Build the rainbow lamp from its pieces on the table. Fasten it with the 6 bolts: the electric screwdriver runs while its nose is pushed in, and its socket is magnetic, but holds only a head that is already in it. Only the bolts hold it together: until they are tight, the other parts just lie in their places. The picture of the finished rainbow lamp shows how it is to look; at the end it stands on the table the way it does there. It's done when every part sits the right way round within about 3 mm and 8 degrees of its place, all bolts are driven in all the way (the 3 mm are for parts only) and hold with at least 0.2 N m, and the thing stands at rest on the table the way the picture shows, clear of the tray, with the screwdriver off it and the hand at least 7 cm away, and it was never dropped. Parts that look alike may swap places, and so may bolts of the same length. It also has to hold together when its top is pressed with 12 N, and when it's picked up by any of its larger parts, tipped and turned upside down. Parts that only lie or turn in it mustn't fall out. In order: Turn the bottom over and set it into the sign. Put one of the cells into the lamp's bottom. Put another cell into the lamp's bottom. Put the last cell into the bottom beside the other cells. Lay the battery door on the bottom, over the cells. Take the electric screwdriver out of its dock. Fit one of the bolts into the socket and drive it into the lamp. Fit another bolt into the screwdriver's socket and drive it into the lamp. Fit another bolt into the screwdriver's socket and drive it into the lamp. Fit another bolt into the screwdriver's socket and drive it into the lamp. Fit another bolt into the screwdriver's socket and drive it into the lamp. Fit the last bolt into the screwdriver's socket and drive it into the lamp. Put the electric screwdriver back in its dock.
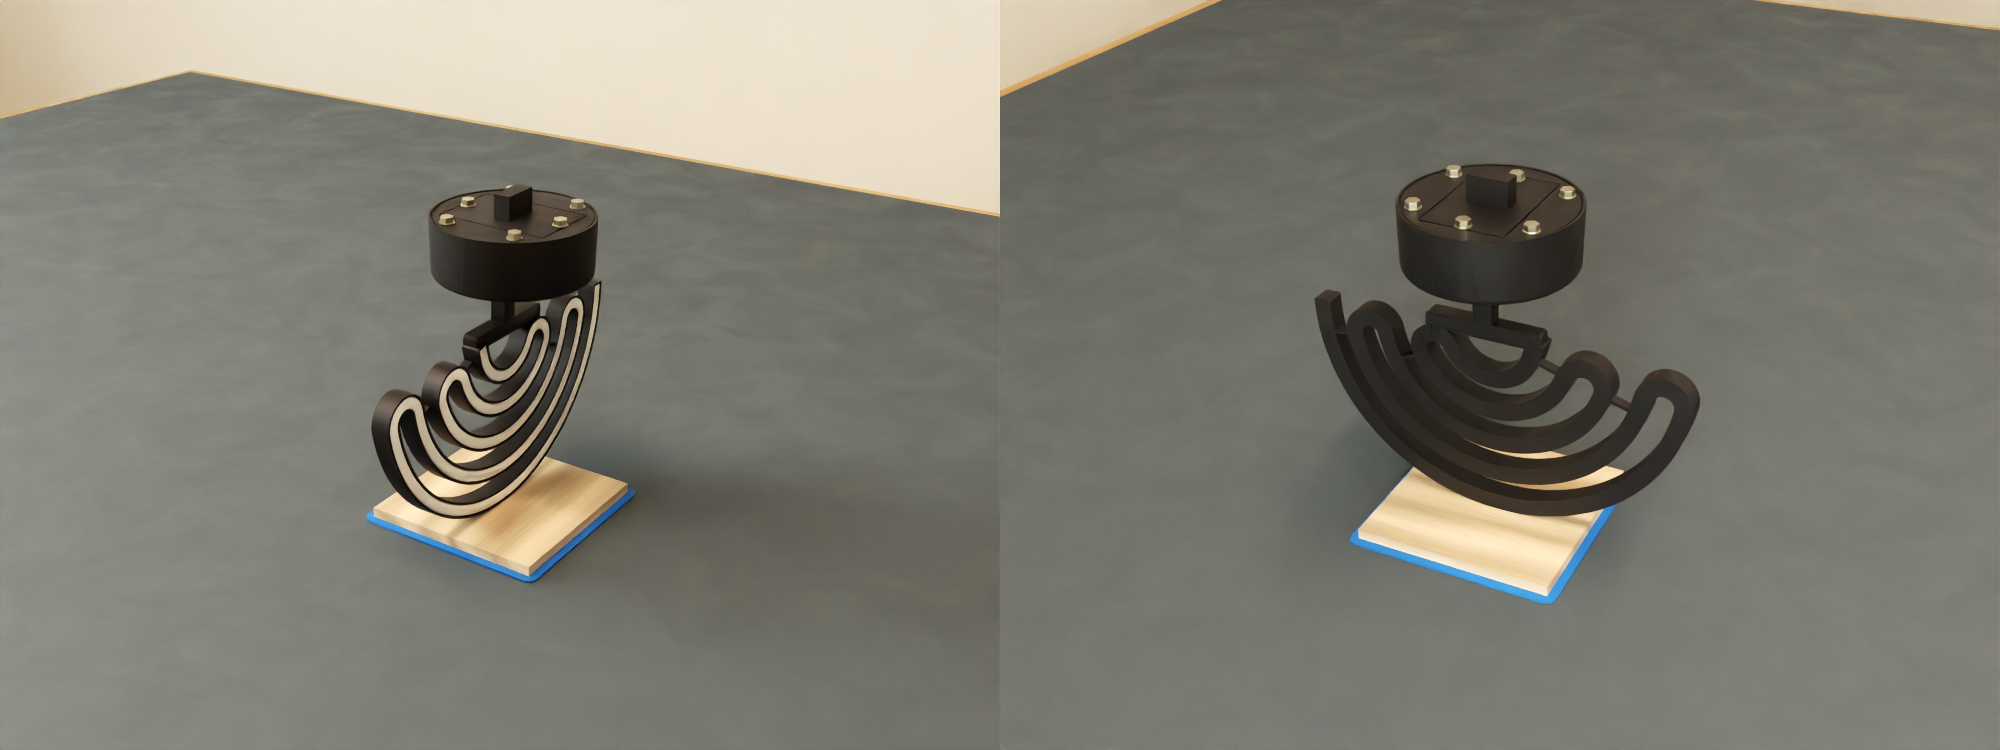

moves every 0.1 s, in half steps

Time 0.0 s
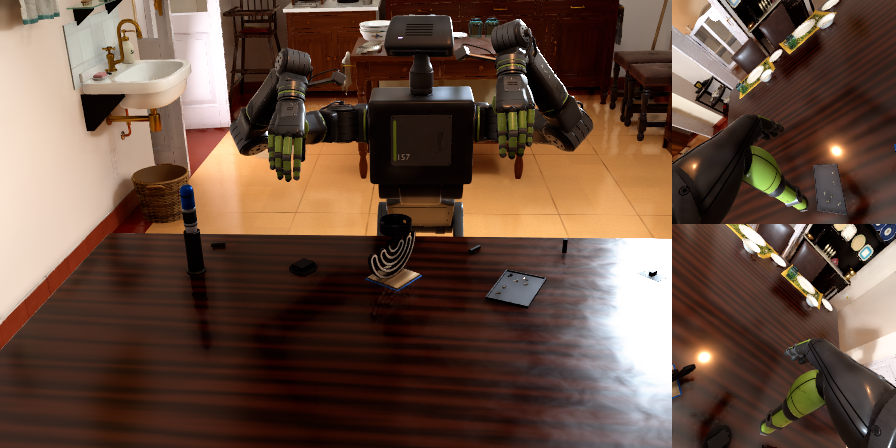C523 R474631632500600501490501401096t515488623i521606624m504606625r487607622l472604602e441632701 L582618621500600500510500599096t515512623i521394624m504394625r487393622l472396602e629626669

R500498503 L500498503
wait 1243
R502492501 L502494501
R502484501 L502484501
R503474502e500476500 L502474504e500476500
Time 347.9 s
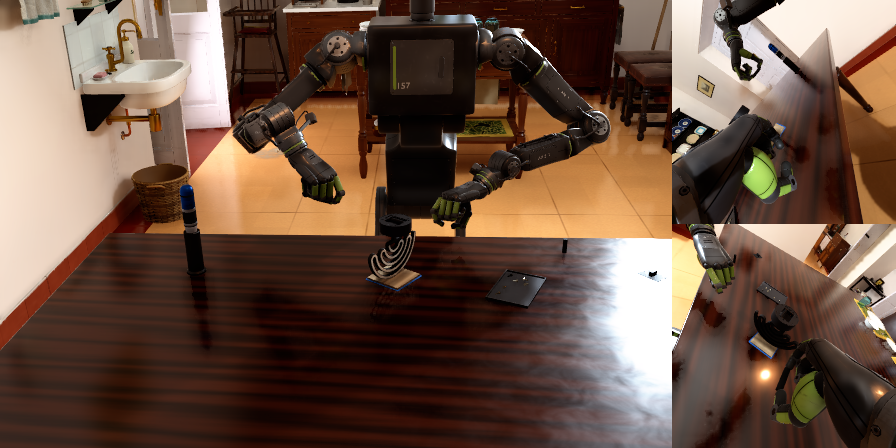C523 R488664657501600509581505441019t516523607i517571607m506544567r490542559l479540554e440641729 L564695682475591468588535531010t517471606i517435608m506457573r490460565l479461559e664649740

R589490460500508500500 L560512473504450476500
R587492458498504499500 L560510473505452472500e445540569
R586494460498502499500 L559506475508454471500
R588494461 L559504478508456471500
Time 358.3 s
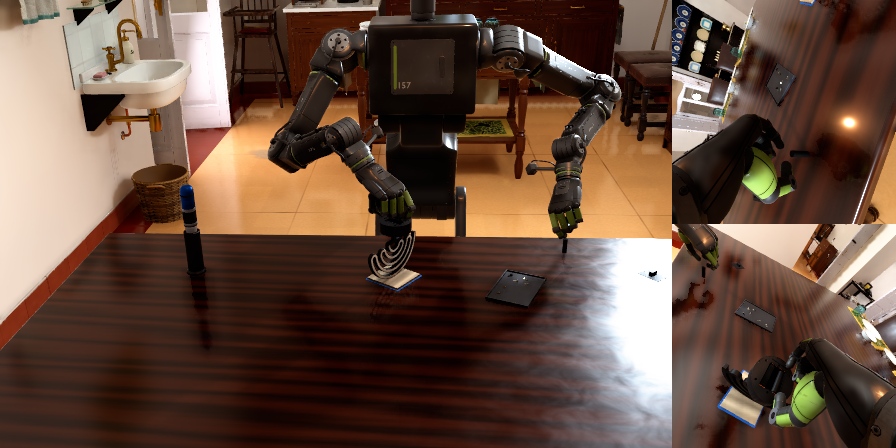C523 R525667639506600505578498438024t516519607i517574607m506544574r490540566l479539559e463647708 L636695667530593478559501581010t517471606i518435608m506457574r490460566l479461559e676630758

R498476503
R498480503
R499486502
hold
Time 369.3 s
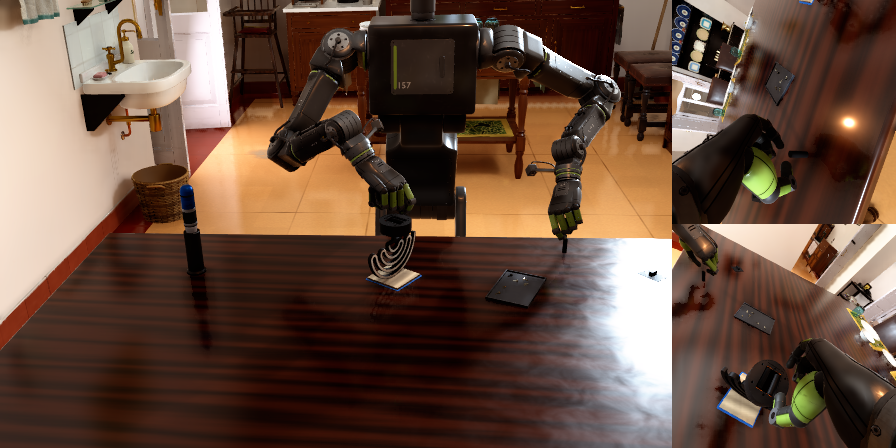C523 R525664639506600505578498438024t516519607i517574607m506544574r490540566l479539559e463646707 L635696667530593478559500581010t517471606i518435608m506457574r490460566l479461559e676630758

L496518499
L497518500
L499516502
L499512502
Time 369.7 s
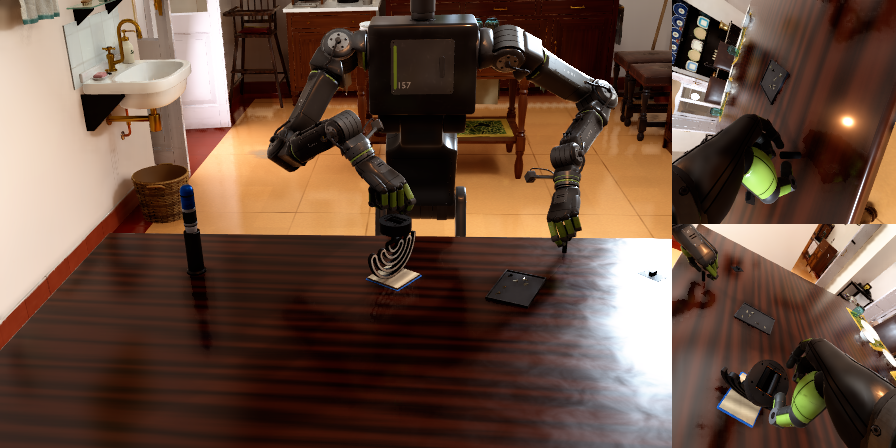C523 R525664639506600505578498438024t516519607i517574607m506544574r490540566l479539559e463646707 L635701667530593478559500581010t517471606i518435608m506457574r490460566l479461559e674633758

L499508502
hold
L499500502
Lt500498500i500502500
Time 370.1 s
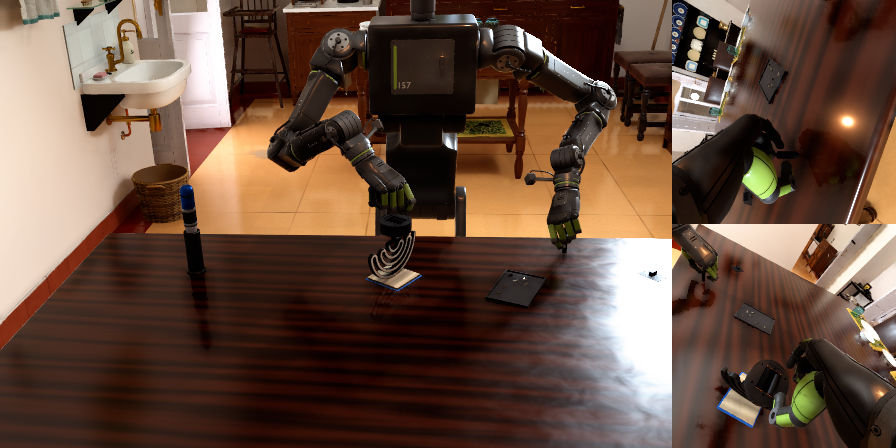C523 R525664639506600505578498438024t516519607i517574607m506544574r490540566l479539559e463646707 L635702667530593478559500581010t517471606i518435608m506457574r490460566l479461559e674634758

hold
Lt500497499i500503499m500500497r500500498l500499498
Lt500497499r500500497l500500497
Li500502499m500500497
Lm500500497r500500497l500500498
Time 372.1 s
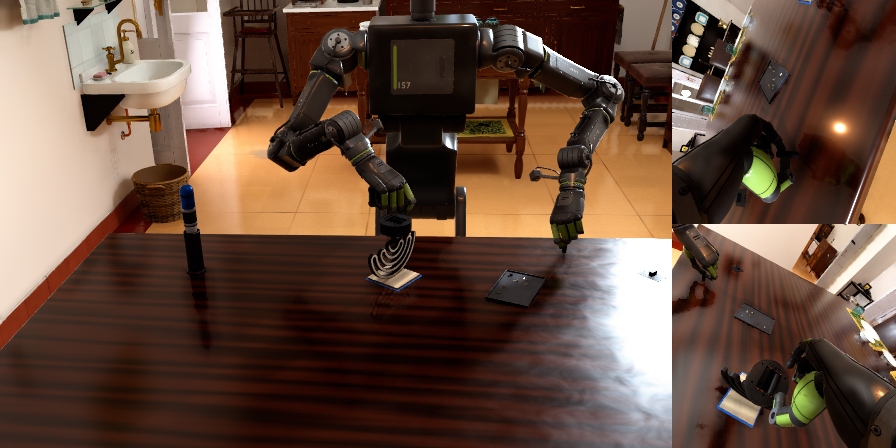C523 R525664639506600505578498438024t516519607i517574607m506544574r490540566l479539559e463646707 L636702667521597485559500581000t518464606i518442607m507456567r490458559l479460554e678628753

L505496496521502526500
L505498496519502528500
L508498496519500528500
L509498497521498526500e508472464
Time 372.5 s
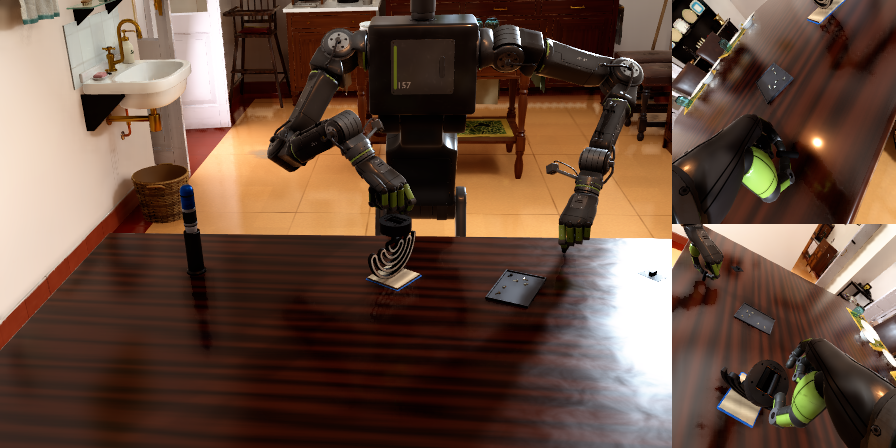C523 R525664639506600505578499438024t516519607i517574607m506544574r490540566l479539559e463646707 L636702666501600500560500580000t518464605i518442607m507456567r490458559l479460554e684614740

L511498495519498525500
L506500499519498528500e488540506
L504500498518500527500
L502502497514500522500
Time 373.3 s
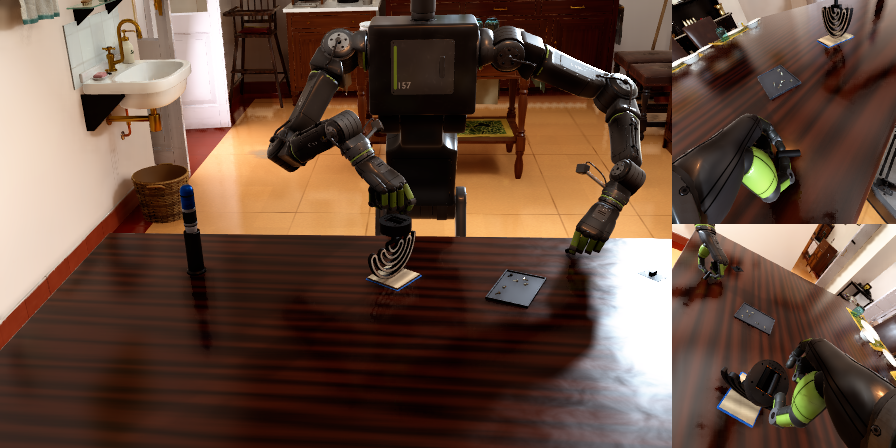C523 R525664639506600505578498438024t516519607i517574607m506544574r490541566l479539559e463646707 L639705664475595518559500581000t518464605i518442607m507456567r490458559l479460554e680625739

L506510499
L503506500t499498500
L500504500t500499500i500501500
Lt500501500i500499500
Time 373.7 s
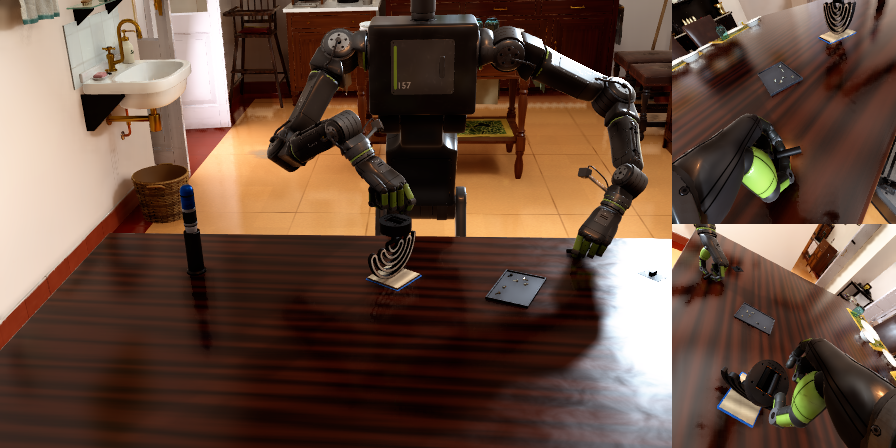C523 R525664639506600505578498438024t516519607i517574607m506544574r490541566l479539559e463646707 L640707663475595518559500581000t517464606i518442607m507456567r490458559l479460554e679628739

L499498502t501503500i500497500
hold
Lt500502500
Lt500503500i500498500m500501503r500500502l500500502
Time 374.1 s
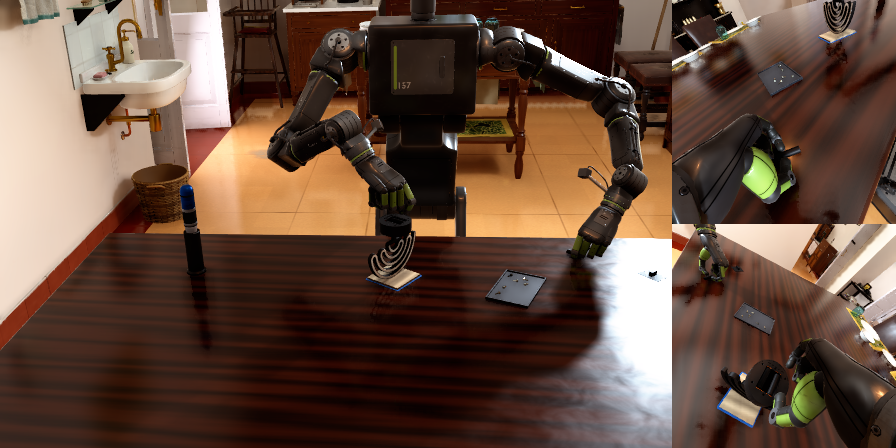C523 R525664639506600505578498438024t516519607i517574607m506544574r490541566l479539559e463646707 L640707663475595518559500581004t518466606i518439607m507456567r490458559l479460554e679628738

Lt499504501i499497501m500501505l500500503
Lm500500506
Lr500500502l499500503
Lt500501500i500499500m500500503l500500502
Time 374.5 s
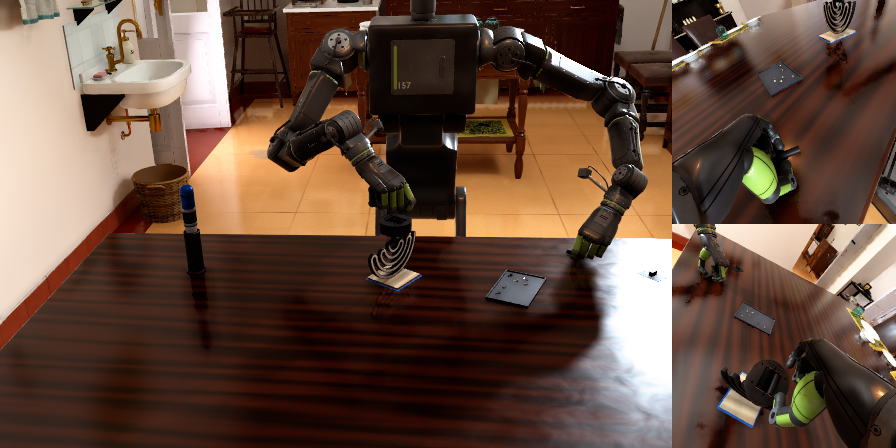C523 R525664639506600505578498438024t516519607i517574607m506544574r490541566l479539559e463646707 L640707663475595518559500581009t517470607i518436608m507456572r490458561l479460557e679628739

L499490502r499500502
L499484502t500502500i500498500r500502504l501501502
L499480502500504500500t499512501i499487500r500500502l500501501
L499478502497510500500t498511500r500500502
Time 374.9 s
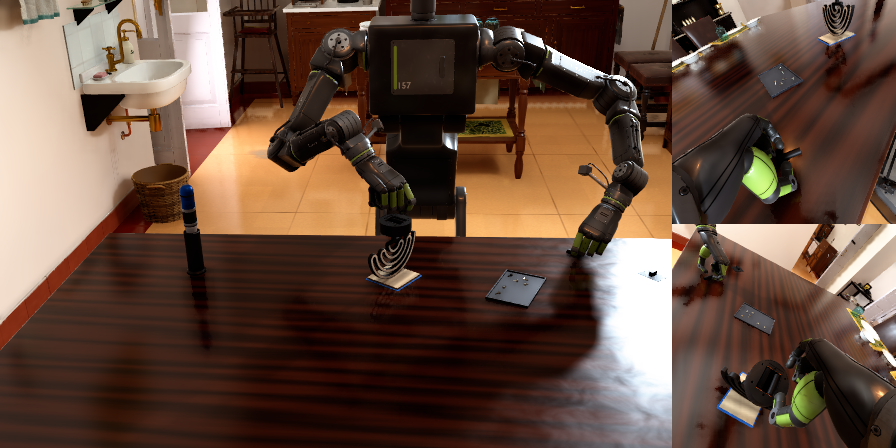C523 R525664639506600505578498438024t516519607i517574607m506544574r490541566l479539559e463646707 L640705663475595518560500580013t517473607i517432608m507457574r490459565l479461559e679626738

L497480500497518500500t499510500i499491499r500500501l500500501
L496488502496526499500
L496494502494532498500
L495496504494534498500
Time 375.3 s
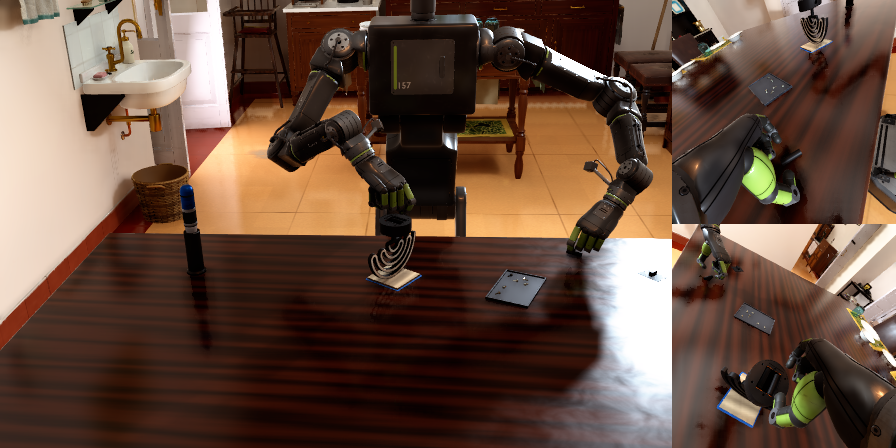C523 R525664639506600505578498438024t516519607i517574607m506544574r490541566l479539559e463646707 L640702663479596519574503568028t516483607i516424607m507457574r490459566l479461560e678627736

L496496502496536499500
L495496504496536499500
L496494502494534498500
L498494503494534498500
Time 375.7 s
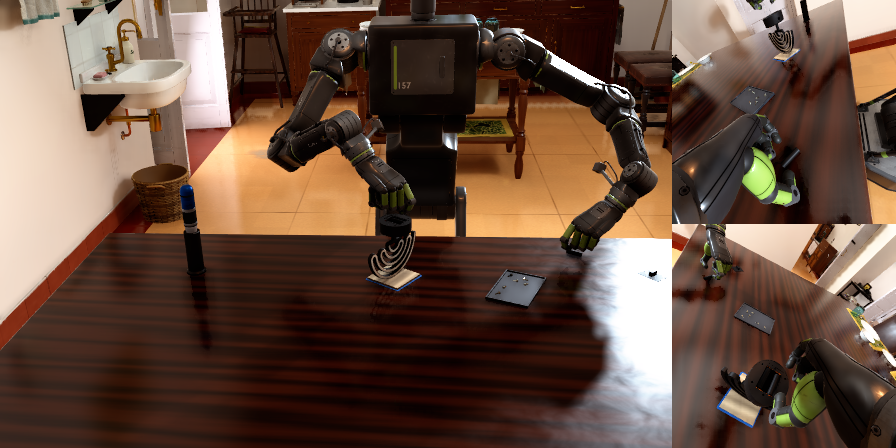C523 R525664639506600505578498438024t516519607i517574607m506544574r490540566l479539559e463646707 L640702664485597520589504545028t516483607i516424607m507457574r490459566l479461560e676631732

L496494502493536500500
L498496503496534499500
L496496502496534499500
L496494502494536498500
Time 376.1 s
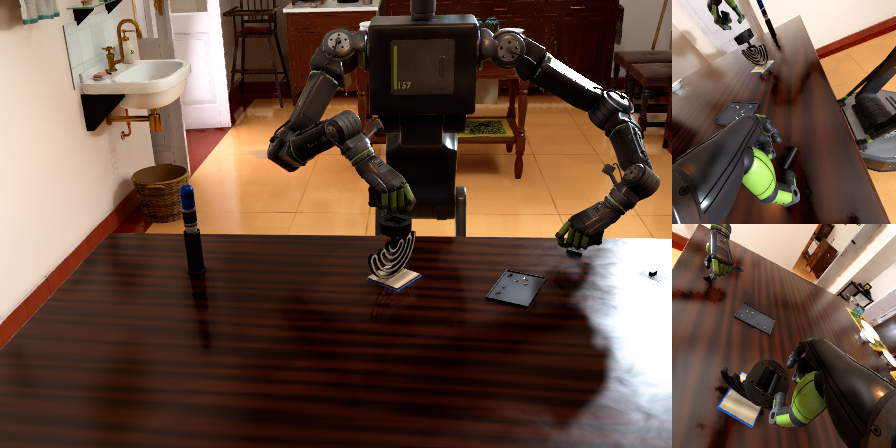C523 R525664639506600505578498438024t516519607i517574607m506544574r490541566l479539559e463646707 L640701664491598519598505519028t516483607i516424607m507457574r490459566l479461560e673633726

L498494503494536498500
L497496505494534498500
L495496504494534498500
L496496502494536498500
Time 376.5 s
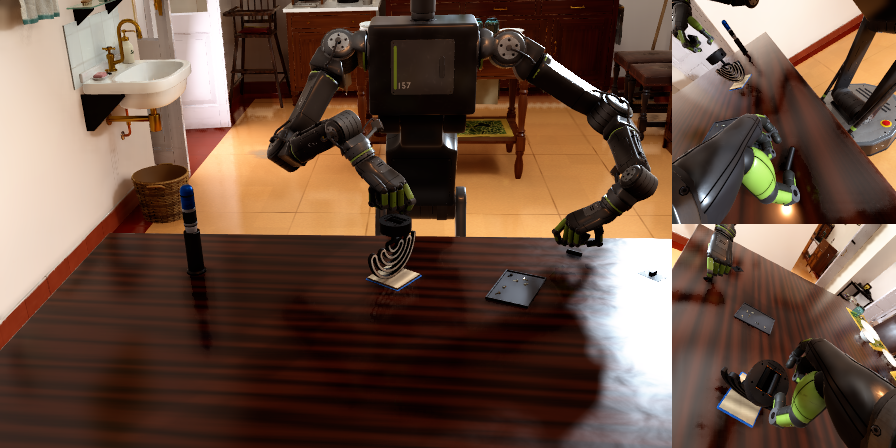C523 R525664639506600505578498438024t516519607i517574607m506544574r490540566l479539559e463646707 L639701664497599516600504492028t516483607i516424607m507457574r490459566l479461560e671635722

L496494502494534501500
L498494503496534499500
L498494503494536498500
L497496505494534498500
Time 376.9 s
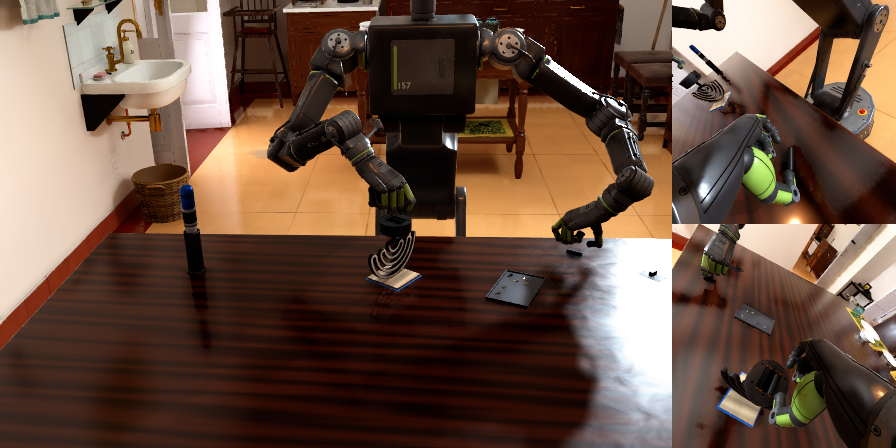C523 R525664639506600505578499438024t516519607i517574607m506544574r490541566l479539559e463646707 L639700664501599512594503465028t516483607i516424607m507457574r490459566l479461560e669635717

L495496504494532498500
L495496504494532498500
L498494503496526499500
L499496502497516500500
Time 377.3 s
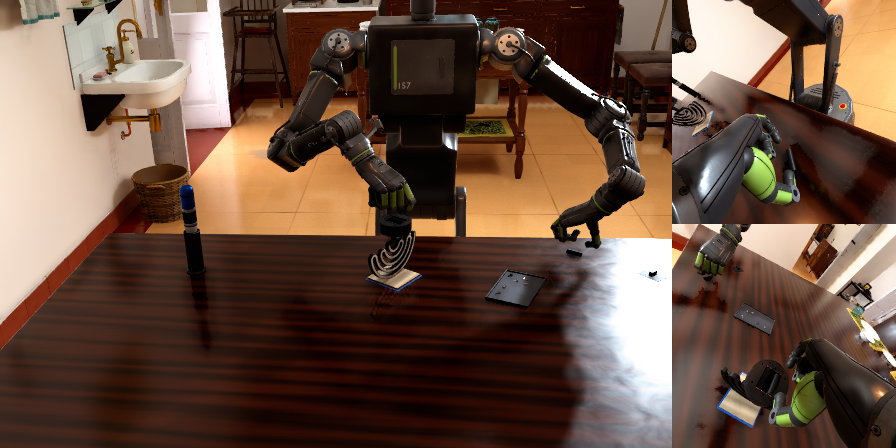C523 R525664639506600505578498438024t516519607i517574607m506544574r490541566l479539559e463646707 L639700664504600507583501444028t516483607i516424607m507457574r490459566l479461560e668635715

L499498502498508499500
hold
hold
L498496503500500500500
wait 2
L499498502
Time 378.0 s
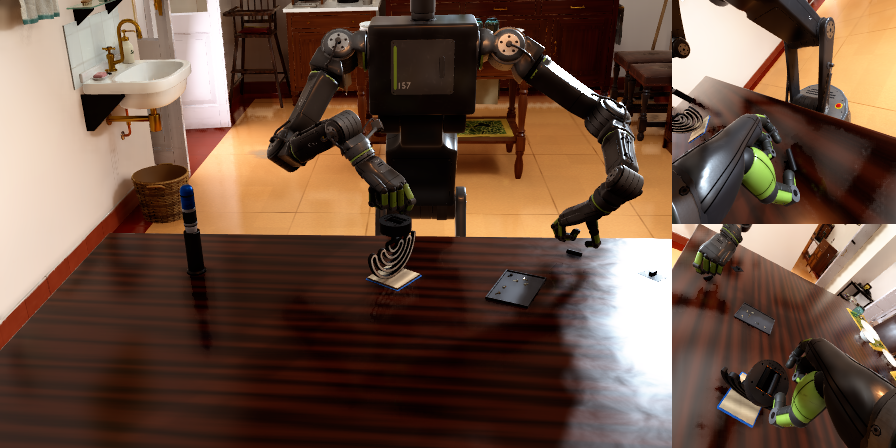C523 R525664639506600505578498438024t516519607i517574607m506544574r490541566l479539559e463646707 L639700664504600506581500441028t516483607i516424607m507457574r490459566l479461560e668635714

hold
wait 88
L499500502500502500500
L496508502500506500500
L496516502499508502500
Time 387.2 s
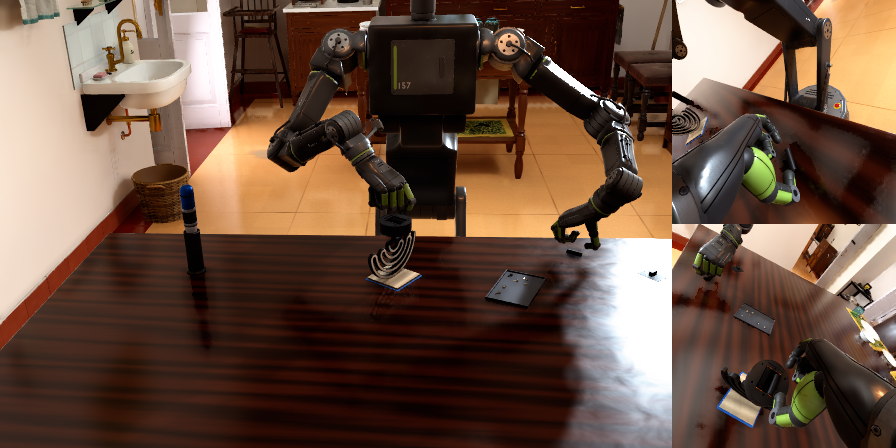C523 R525664639506600505578498438024t516519607i517574607m506544574r490541566l479539559e463646707 L639702664504600506579501439028t516483607i516424607m507457574r490459566l479461560e667636714

L496518502499508502500
L496518502500506500500
L499514502
L499510502
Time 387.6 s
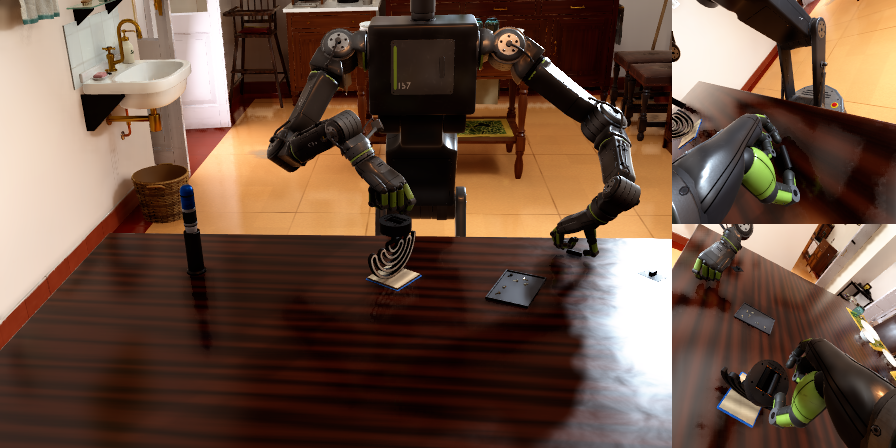C523 R525664639506600505578498438024t516519607i517574607m506544574r490541566l479539559e463646707 L638706664504600506577501436028t516483607i516424607m507457574r490459566l479461560e665638713

L499506502
L498504503
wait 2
Lt500499500i500502501
Lt500498499i500501500l500500499
Lt500496499i500503499m500500497r500500497l500500497
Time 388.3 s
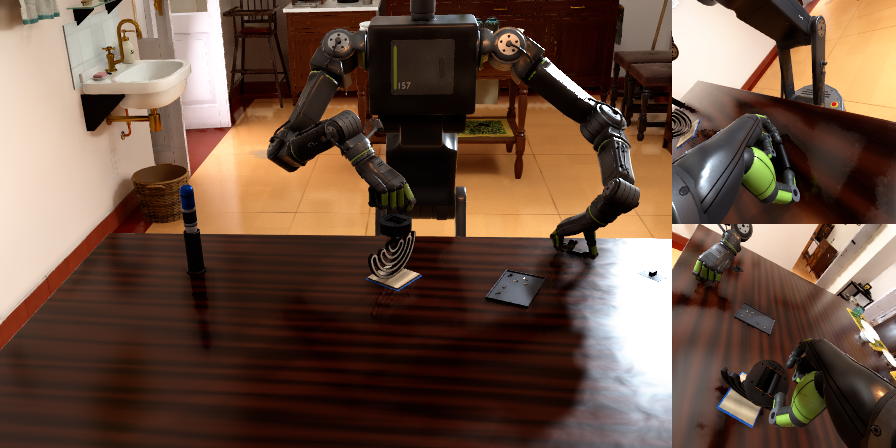C523 R525664639506600505578498438024t516519607i517574607m506544574r490540566l479539559e463646707 L638707665504600506577501436026t516482607i516425608m507457574r490459566l479461560e665638713

Lt500496499i500503499
Lm500500497r500500497
Lt500498500m500500497r500500497l501500498
Lt500498500i500501500m500500497r500500497l501499498
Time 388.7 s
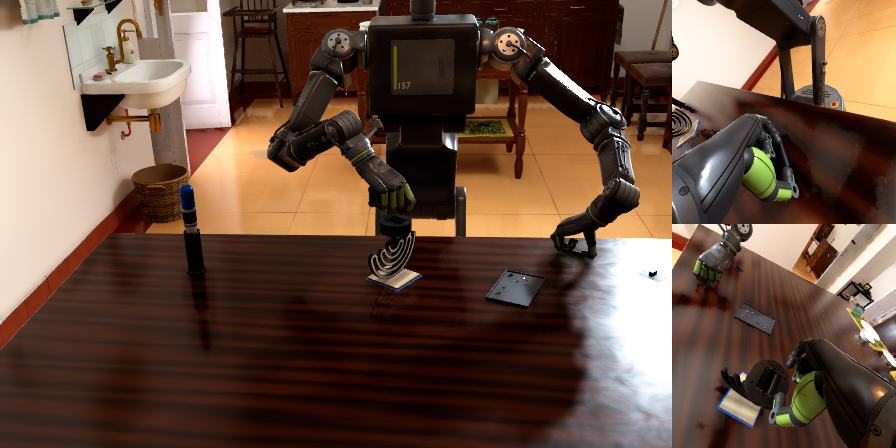C523 R525664639506600505578498438024t516519607i517574607m506544574r490541566l479539559e463646707 L638707665504600506577501436021t516478606i517427607m507457570r490460563l479461557e665638713

Lm500500497l500499498
Lt500498500i500502500m500500497r500499498l500499498
Li500503500m500499498
hold
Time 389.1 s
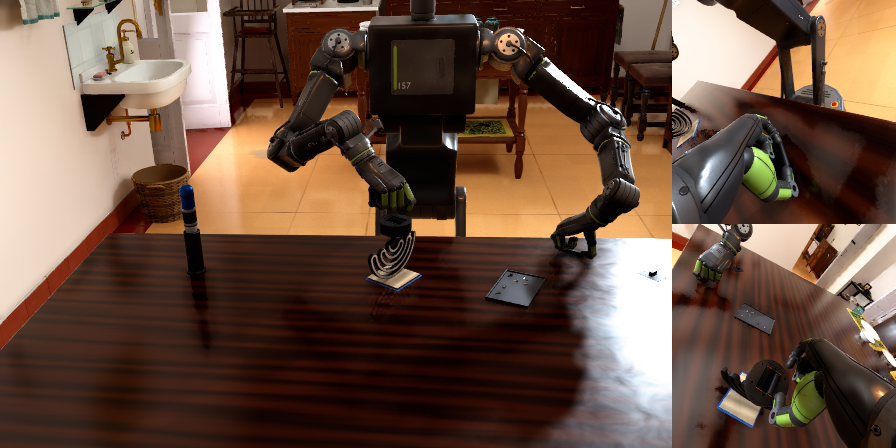C523 R525664639506600505578498438024t516519607i517574607m506544574r490540566l479539559e463646707 L638707664504600506577501436020t516477606i517428607m507456566r490459560l479459554e665638713

Lt501498500
Lt501497500
L499492502
L500486500i500503499
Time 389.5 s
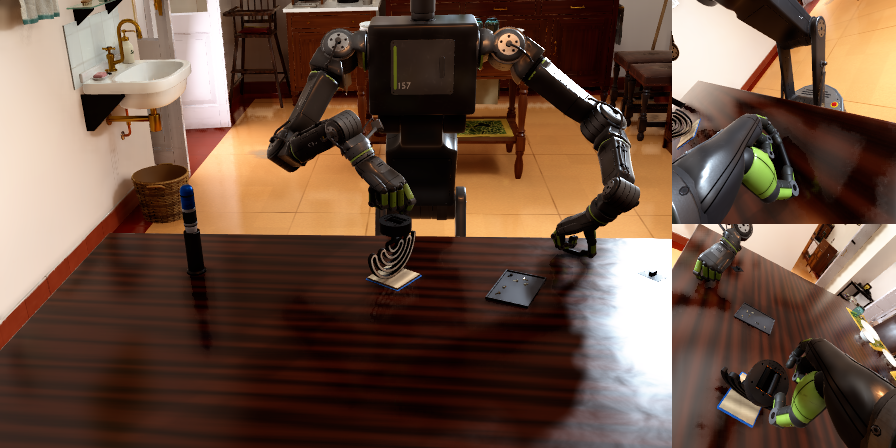C523 R525664639506600505578498438024t516519607i517574607m506544574r490540566l479539559e463646707 L638706664504600506577501436020t517477607i517428607m507456566r490459560l479459554e665638713

L499478502t500497499
L498470503
L498474503
L499480502
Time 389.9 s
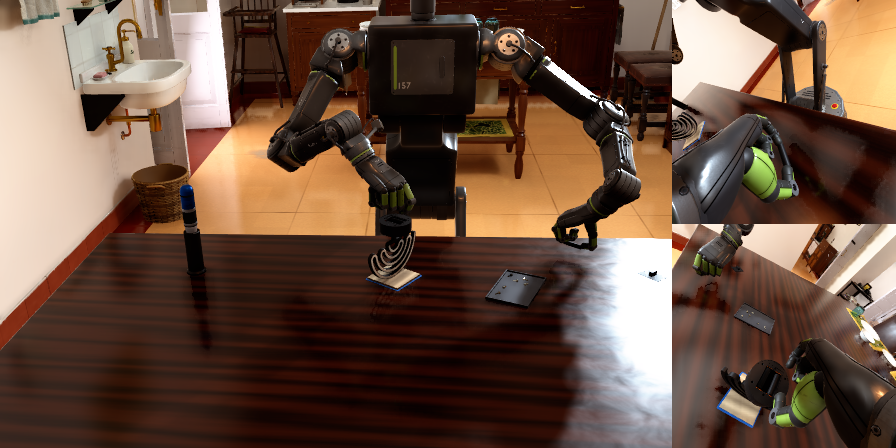C523 R525664639506600505578498438024t516519607i517574607m506544574r490541566l479539559e463646707 L638701665504600506577501436019t517477606i517429607m507456566r490459560l479459554e666636713

hold
hold
hold
hold
hold
L499496502
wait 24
Lt499497499
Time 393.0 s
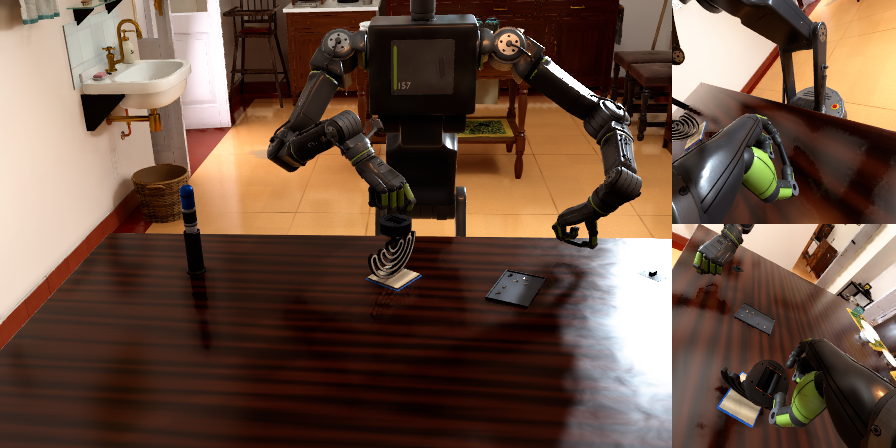C523 R525664639506600505578498438024t516519607i517574607m506544574r490541566l479539559e463646707 L638700664504600506577501436019t517477606i517429607m507456566r490459560l479459554e667636713

hold
hold
hold
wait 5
Lt501498500
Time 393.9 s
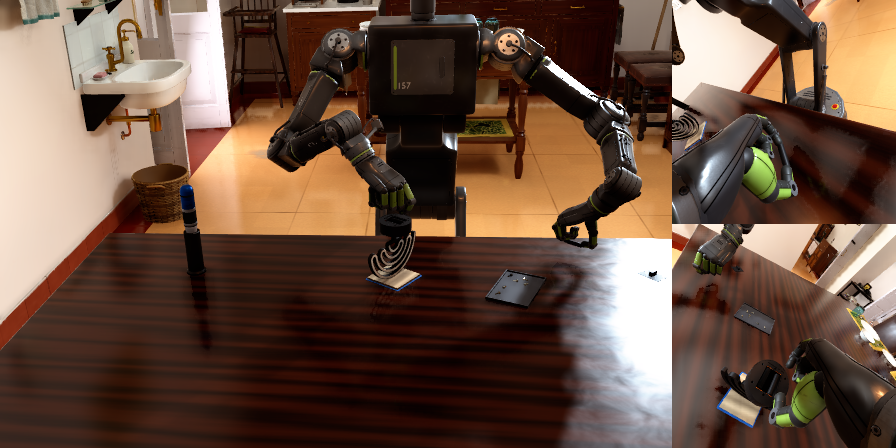C523 R525664639506600505578498438024t516519607i517574607m506544574r490541566l479539559e463646707 L638700664504600506577501436019t516476606i517429607m507456566r490459560l479459554e667636713

hold
hold
Lt500497499
hold
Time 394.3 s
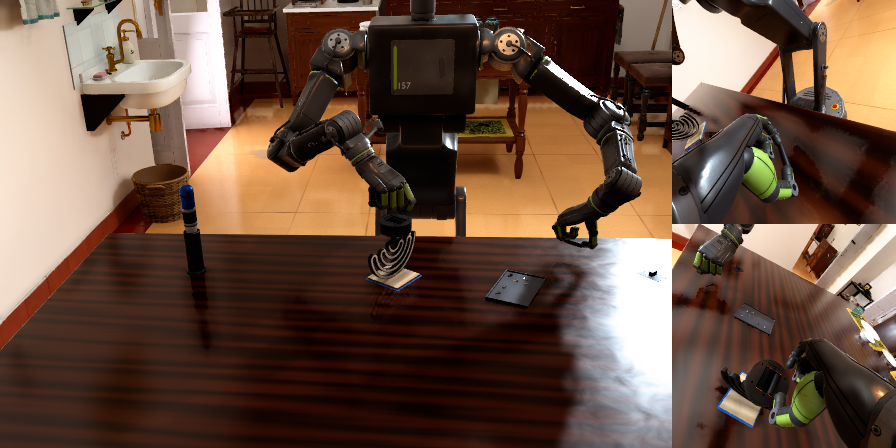C523 R525664639506600505578498438024t516519607i517574607m506544574r490541566l479539559e463646707 L638700664504600506577501436019t516477606i517429607m507456566r490459560l479459554e667636713

hold
hold
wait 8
R493496503 L493496500
R474492506500502500500 L477488494500500503500
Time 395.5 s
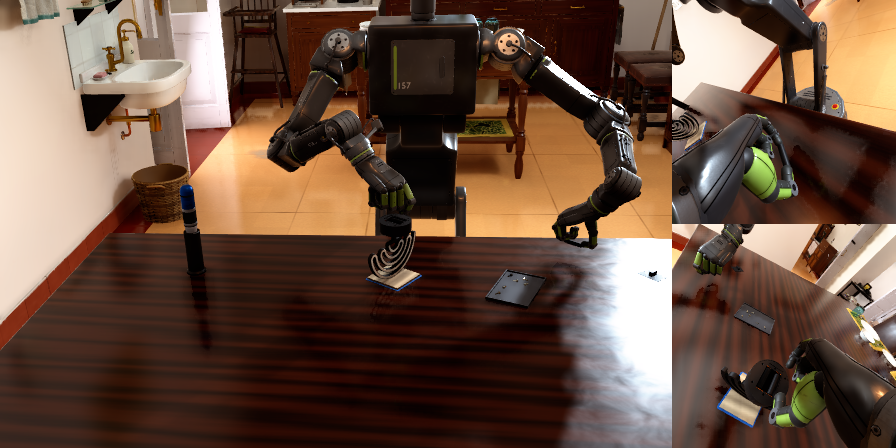C523 R525664639506600505578499438024t516519607i517574607m506544574r490541566l479539559e463646707 L638700664504600506577501436019t516477606i517429607m507456566r490459560l479459554e667636713

R452488510500504500500 L460480487501498506500
R432484514500506500500 L445472481501498506500
R420482517500508500500t499494504i498507505 L434470476501498506500e476506468
R410478520500510500500t500490512i498516517 L423466473503498507500
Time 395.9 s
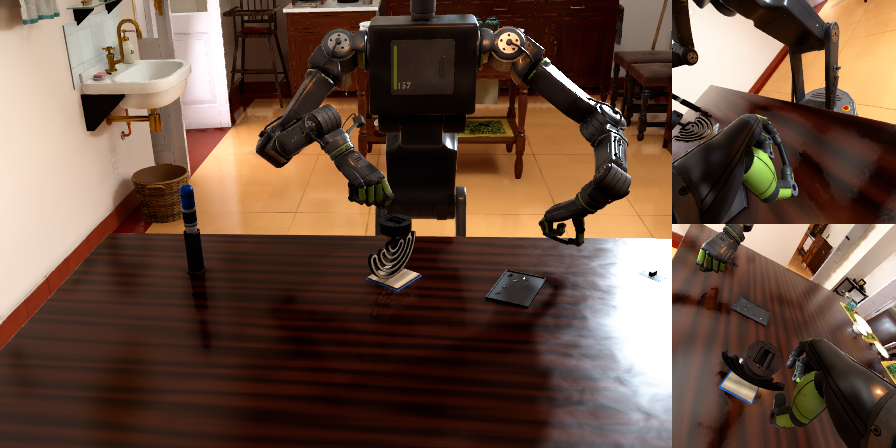C523 R511661642506600504575498434026t516518607i516576609m506544574r490541566l479539559e454644713 L627695660499600507578505437019t516477606i517429607m507456566r490459560l479459554e663638708

R406478520502512501500t500481517i499526517e454488538 L417464472503498507500
R403478517502512501500t500475512i500521509 L416464473503498507500
R405476517500510500500t500479505 L418466474503498507500
R404478519502510501500i501505499 L416464473504498505500
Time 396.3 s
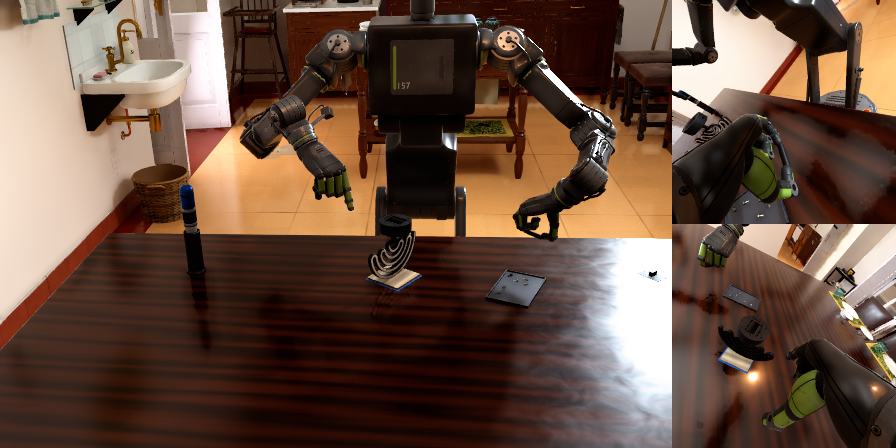C523 R490656645506600504569499428064t516492624i515600625m506544574r490541566l479539559e443640722 L608688653494599509578510439019t516476606i517429607m507456566r490459560l479459554e654640700

R410480518502510501500t499495499i500506498 L416462473502500504500
R426484515502508501500i500506498 L417462476502500504500
R443486512500506503500 L416462478t501497499e449492455
R463490508499504502500 L414462479502502501500e454478451
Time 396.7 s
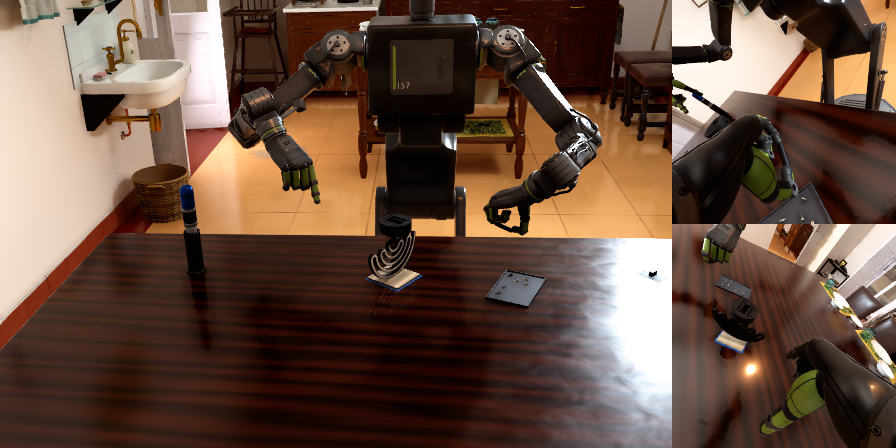C523 R473653648505600504565500424071t515488623i515603624m506544574r490541566l479539559e436635729 L589680648492599512578513439019t516476606i517429607m507456566r490459560l479459554e642640690

R479494505500502500500 L414462479
R491496503 L413462481500502500500t500497499
L414464484498502499500
L414464487498502496500
